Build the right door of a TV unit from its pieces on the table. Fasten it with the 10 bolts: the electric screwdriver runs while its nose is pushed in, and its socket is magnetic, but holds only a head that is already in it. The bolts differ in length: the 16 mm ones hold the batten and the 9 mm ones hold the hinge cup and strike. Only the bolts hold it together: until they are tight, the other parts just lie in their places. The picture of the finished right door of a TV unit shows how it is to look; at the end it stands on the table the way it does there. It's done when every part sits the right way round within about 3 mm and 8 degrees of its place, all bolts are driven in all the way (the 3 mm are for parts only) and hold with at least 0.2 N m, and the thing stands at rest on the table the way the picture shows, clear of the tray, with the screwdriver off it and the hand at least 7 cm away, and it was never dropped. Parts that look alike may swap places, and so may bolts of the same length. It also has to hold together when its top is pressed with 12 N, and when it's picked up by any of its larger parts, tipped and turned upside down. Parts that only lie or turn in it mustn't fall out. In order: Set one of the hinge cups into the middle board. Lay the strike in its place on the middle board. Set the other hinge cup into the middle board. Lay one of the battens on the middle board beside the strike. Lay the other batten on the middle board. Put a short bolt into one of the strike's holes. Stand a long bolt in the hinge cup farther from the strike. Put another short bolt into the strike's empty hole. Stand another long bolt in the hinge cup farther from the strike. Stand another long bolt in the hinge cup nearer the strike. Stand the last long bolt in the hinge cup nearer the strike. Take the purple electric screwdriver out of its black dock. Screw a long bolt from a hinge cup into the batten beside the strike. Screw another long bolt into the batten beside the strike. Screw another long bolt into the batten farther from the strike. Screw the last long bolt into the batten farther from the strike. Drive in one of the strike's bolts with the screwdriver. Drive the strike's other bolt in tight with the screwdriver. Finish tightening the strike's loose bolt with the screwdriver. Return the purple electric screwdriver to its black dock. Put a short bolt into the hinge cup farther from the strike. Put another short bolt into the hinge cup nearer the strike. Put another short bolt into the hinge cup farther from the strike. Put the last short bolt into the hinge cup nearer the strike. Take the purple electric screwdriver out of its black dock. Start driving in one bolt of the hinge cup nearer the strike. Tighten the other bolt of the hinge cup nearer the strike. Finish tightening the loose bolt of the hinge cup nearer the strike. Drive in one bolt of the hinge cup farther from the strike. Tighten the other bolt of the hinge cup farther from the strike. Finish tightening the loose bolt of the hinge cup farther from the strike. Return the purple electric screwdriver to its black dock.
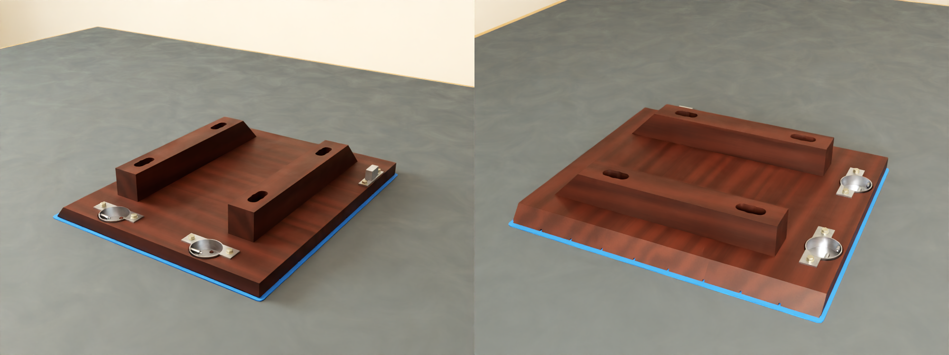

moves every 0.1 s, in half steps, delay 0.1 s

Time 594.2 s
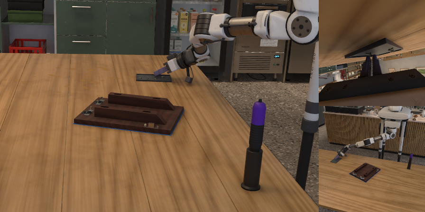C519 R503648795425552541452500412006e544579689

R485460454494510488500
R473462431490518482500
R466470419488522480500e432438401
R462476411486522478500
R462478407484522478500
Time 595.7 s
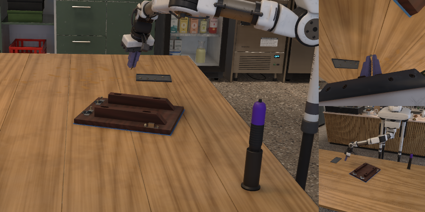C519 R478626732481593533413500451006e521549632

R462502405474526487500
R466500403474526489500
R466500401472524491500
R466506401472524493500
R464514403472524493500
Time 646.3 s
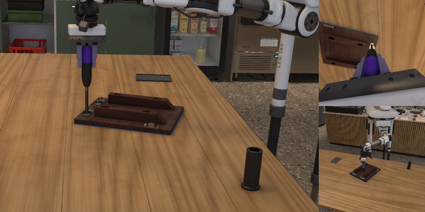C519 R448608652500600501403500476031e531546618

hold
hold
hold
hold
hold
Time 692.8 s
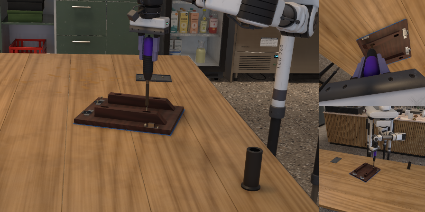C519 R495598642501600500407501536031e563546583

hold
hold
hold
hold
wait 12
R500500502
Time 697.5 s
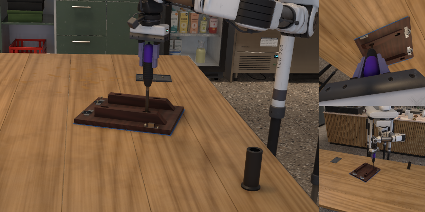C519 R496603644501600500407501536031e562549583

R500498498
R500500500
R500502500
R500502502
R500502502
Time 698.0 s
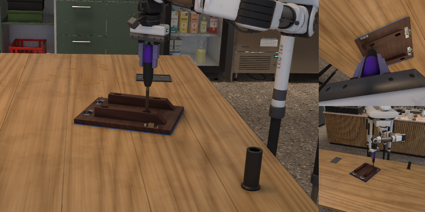C519 R496603644501600500407501536031e562549583

R500502500
R500504500
R500504500
R500504500
R500502500
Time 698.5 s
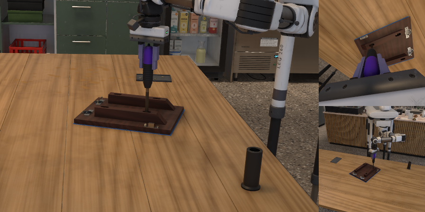C519 R496605644501600500407501536031e562550583

R500502498
R502504498
R502504500
R502504500
R502504500
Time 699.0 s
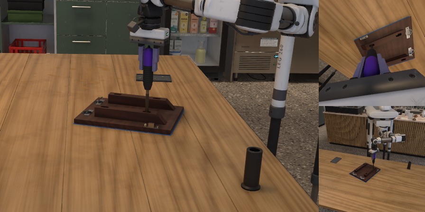C519 R496606644501600500407501536031e562550583

R502504500
R500502500
R500502500
R500502500
R500502500
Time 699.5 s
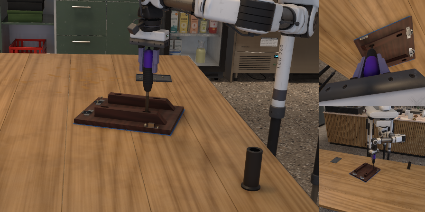C519 R496607644500600500407500536031e562551583

R500502500
R500498500
hold
hold
hold
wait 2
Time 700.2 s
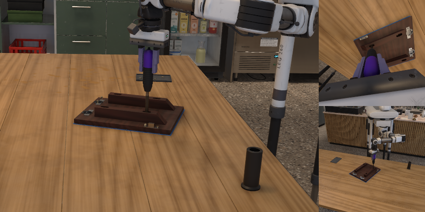C519 R496607644501600500407500536031e562551583

hold
hold
hold
hold
hold
R502500500
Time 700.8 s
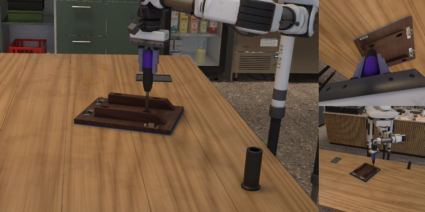C519 R496607644501600500407500536031e562551583

R502506500
R502512500
R500514500
hold
R500510500
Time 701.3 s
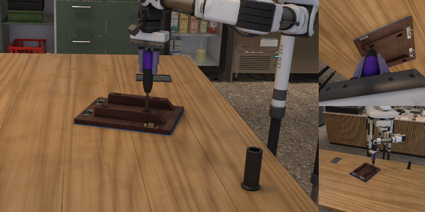C519 R496608644500600500407500536031e562551583

R502512500
hold
R502512500
R500514500
hold
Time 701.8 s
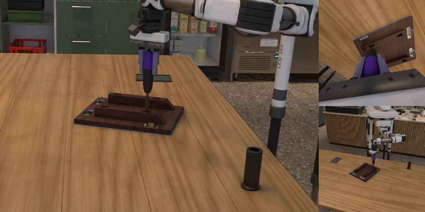C519 R496609644500600500407500536031e562552583

hold
hold
R502514500
hold
hold
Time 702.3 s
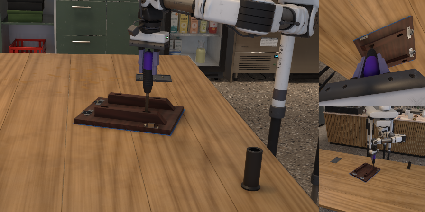C519 R496609644500600500407500536031e562552583

R500514500
hold
hold
R502514500
hold
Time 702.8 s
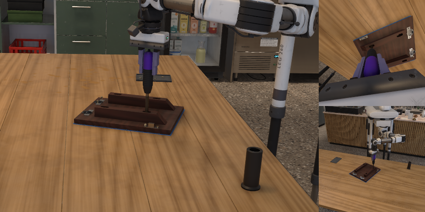C519 R496609644500600500407500536031e562552583

hold
R500516500
hold
hold
hold
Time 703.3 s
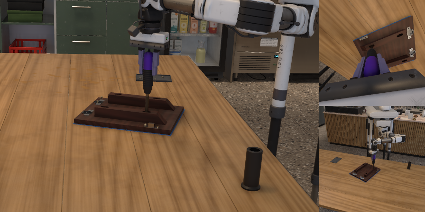C519 R496609644500600500407500536031e562552583

hold
hold
hold
hold
hold
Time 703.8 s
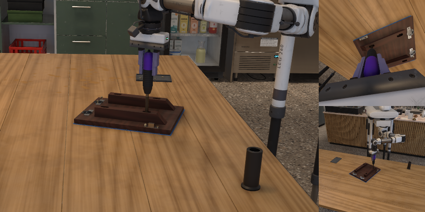C519 R496609644500600500407500536031e562552583

hold
R502514500
hold
hold
R500516500
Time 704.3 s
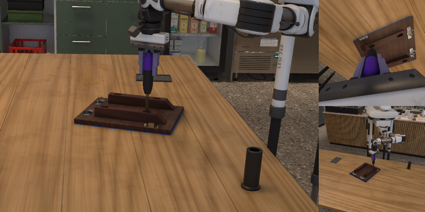C519 R496609644500600500407500536031e562552583

hold
hold
hold
hold
hold
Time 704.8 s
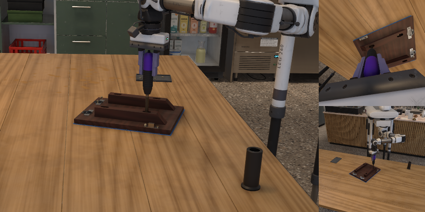C519 R496610644500600500407500536031e561552583

hold
hold
hold
hold
R502514500
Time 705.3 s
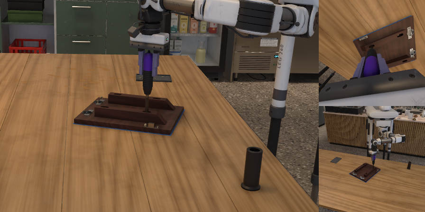C519 R496610644500600500407500536031e562552583

hold
R500516498
hold
hold
R502514500
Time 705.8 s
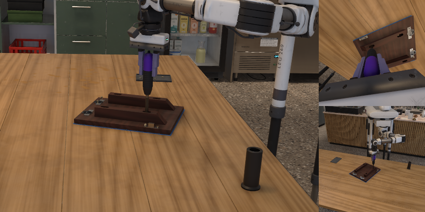C519 R496610644500600500406500535031e562552583

hold
hold
Re504456506
hold
hold
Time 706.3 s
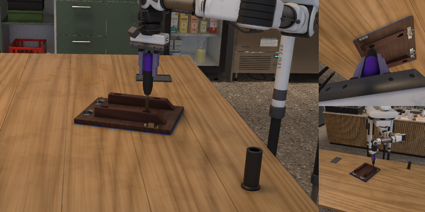C519 R496610644500600500407500536031e562549583

hold
hold
hold
hold
hold
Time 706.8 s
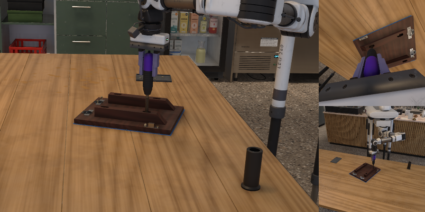C519 R496610644500600500407500536031e562546583

hold
hold
hold
hold
hold
hold
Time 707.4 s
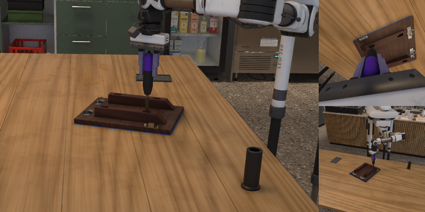C519 R496610644500600500407500536031e562546583

hold
hold
hold
hold
hold
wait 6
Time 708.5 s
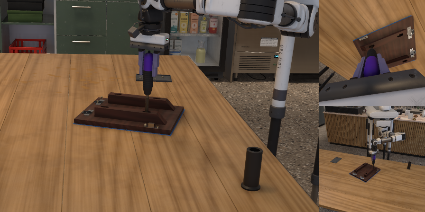C519 R496610644500600500407500536031e562546583

hold
hold
hold
hold
hold
hold
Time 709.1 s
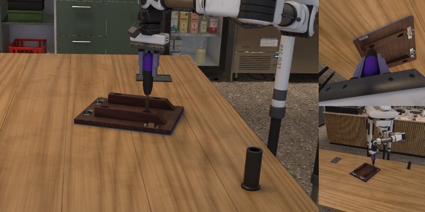C519 R496610644500600500407500536031e562546583

hold
hold
hold
hold
hold
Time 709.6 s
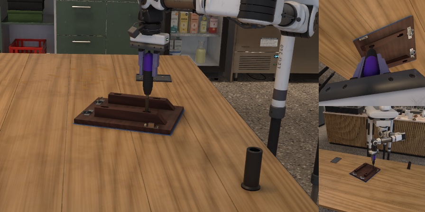C519 R496610644500600500407500536031e562546583

hold
hold
hold
hold
hold
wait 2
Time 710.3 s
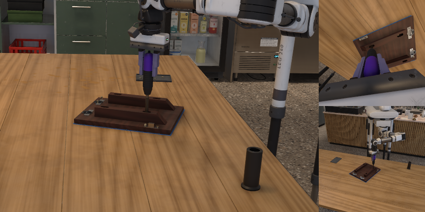C519 R496610644500600500407500536031e562546583

hold
hold
hold
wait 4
R500506500
R500496500
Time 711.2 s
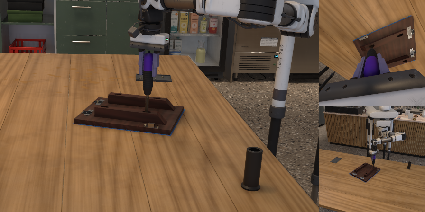C519 R496610644500600500407500536031e562546583

R500480500
R500466500
R494446508500506500500
R484440516500514500500
R469460531500526500500
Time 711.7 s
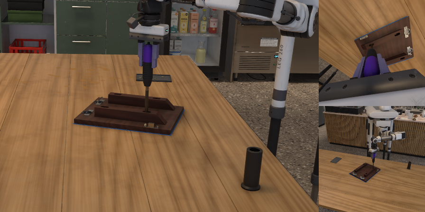C519 R495602645501600500408500539031e562543584

R457486539500534500500
R451500543500538500500
R451500541500540500500
R451500541500540502500
R451500541500538502500
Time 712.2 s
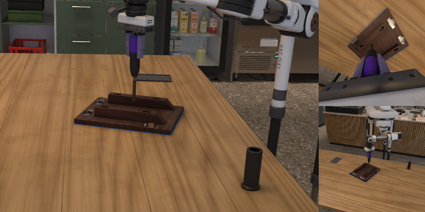C519 R483598655501600500425501566031e551543593

R451500543500538500500
R453500543500540500500
R453498541500540500500
R451496539500538502500
R451496539500538502500
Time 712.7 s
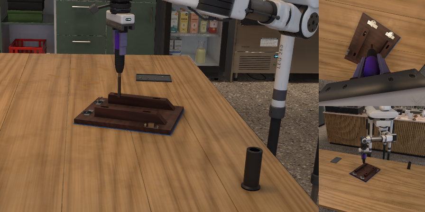C519 R471599665501600500452501588031e539545605

R451498539500540500500
R451502539500540500500
R451504539500538500500
R453508541500538502500
R457510541500536502500
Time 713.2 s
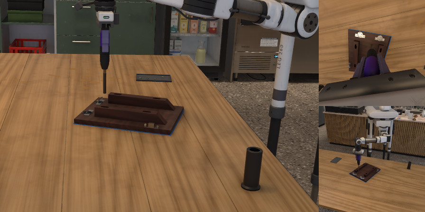C519 R457599676501600500486501599031e529548620

R469514529500524502500
R482516512500512500500
R494512502
R498504500502502500500
R500498500
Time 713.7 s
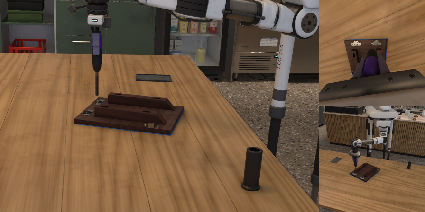C519 R452603681501600500501500600031e525551629

hold
hold
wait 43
R500500502498500500500
R494506504498500494500
R490512506496500488500
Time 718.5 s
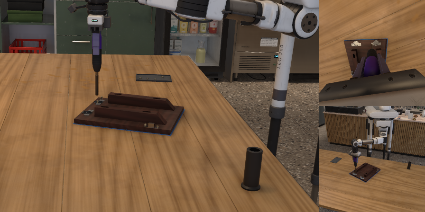C519 R452603681501600500502500600031e525551629

R488518506496500488500
R492516506496500492500
R496510502498500496500
hold
hold
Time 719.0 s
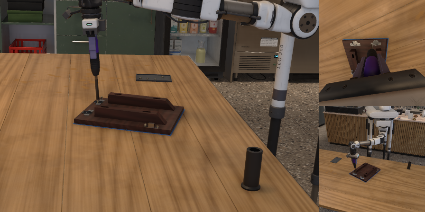C519 R450607683509600497502503600031e522553638

hold
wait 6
R500500500
R500502502
R502502502
R502502500
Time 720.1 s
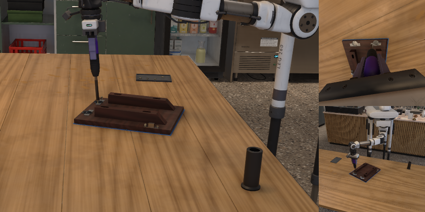C519 R449608683509600497502503600031e522553638

hold
R500500500
hold
hold
R500498500500492500500
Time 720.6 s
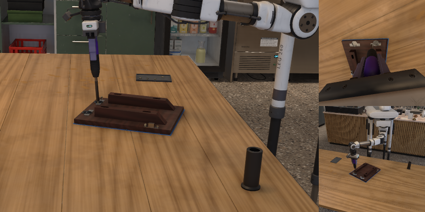C519 R450608683509600497502503600031e522554638

R500498500498484500500
R500500498498472500500
R502498498496460500500
R502500498496446500500
R502500498494436500500
